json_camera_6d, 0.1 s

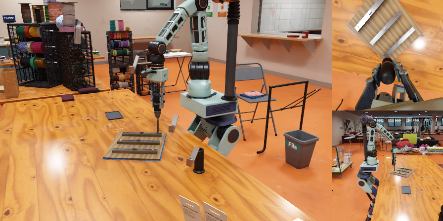R -43 -35 1491, 0 95 32, -82 -18 55, 35. Base. Camera 620, -2 -95 -31
{"arm": {"position": [-0.043, -0.035, 1.491], "rotation": [-0.576, 0.258, -0.776, -0.818, -0.181, 0.547], "gripper": 0.035}, "base": [0.000, 0.000, 0.000]}

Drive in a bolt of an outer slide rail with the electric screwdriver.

{"arm": {"position": [-0.043, -0.033, 1.492], "rotation": [-0.576, 0.257, -0.776, -0.817, -0.181, 0.547], "gripper": 0.025}, "base": [0.000, 0.000, 0.000]}
